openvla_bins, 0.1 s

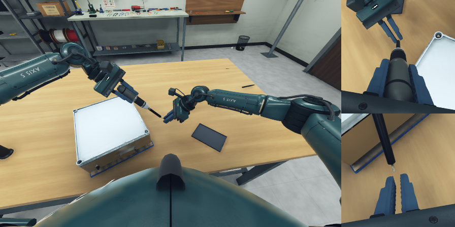R -21 29 596, -66 51 55, -1 -74 67, 10. L -152 -67 487, 64 51 58, -54 83 -14, 29. Base. Head 0 48. Camera 529, 0 -67 -74

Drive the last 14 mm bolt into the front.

129 127 128 128 128 128 23 127 128 127 128 128 128 36 128 128 128 128 128
